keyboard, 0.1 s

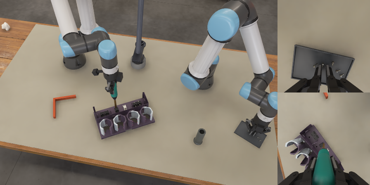R -126 1037 782, 1 100 0, 27 -1 96, 36. L 622 1222 628, -3 100 -7, 90 0 -43, 10. Camera 2011, 0 81 59, 100 0 0

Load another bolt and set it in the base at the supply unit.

R> d1 s1 x9
